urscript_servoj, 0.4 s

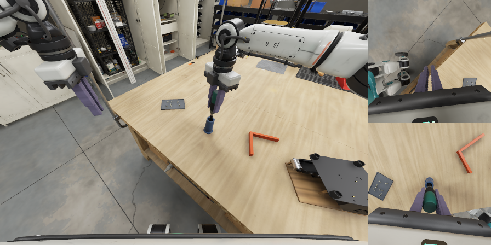R joints 101 23 -98 74 -79 90 112, 546 -125 163, 0 0 -100, -88 -47 0, 30. L joints 106 55 -88 99 -78 103 146, 454 288 232, -1 0 -100, 98 18 -1, 10. Torso joints 301. Base. Head 0 48. Camera 149 0 508, 67 0 -74, 0 -100 0
servoj([1.7635, 0.3979, -1.7029, 1.2886, -1.3854, 1.5661, 1.9612]) # right
rq_move(195) # right
servoj([1.8425, 0.9542, -1.5315, 1.7248, -1.3670, 1.8031, 2.5528]) # left
rq_move(236) # left
set_torso([0.301])
set_base([0.000, 0.000, 0.0000])
set_head([-0.0017, 0.8386])

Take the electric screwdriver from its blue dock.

servoj([1.8641, 0.4297, -1.6554, 1.2817, -1.3261, 1.6841, 1.9537]) # right
rq_move(255) # right
servoj([1.8428, 0.9541, -1.5313, 1.7261, -1.3672, 1.8027, 2.5541]) # left
set_base([0.000, 0.000, -0.0001])
